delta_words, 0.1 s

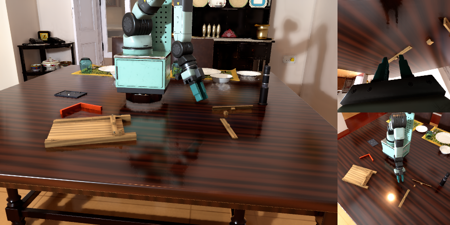R 143 327 1140, 37 85 -38, 64 6 77, 30. Camera 429, 0 33 94, 100 -1 0

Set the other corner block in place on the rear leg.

R right 43 down 9 away 30 tipnear 1 cw 8 tipright 4
